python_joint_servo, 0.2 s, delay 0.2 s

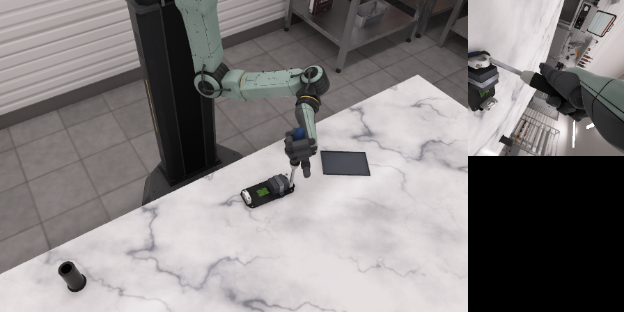R joints -35 0 113 -74 -93 -13, 501 0 173, 0 -94 -33, 100 1 -3, 0, tips 80 114 95, 28 38 83, 6 37 70, -16 38 60. Torso joints 624. Camera 1016 -460 996, -55 34 -76, 53 85 0
arm.servo_j([-0.610, -0.003, 1.975, -1.287, -1.625, -0.222])
arm.gripper.move(0.000)
arm.move_thumb(0.080, 0.114, 0.095)
arm.move_index(0.028, 0.038, 0.083)
arm.move_middle(0.006, 0.037, 0.070)
arm.move_ring(-0.016, 0.038, 0.060)
torso.move(0.624)

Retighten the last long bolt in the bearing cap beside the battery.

arm.servo_j([-0.612, -0.001, 1.976, -1.292, -1.627, -0.227])
arm.move_thumb(0.079, 0.114, 0.096)
arm.move_index(0.029, 0.038, 0.078)
arm.move_middle(0.006, 0.040, 0.069)
arm.move_ring(-0.016, 0.041, 0.058)
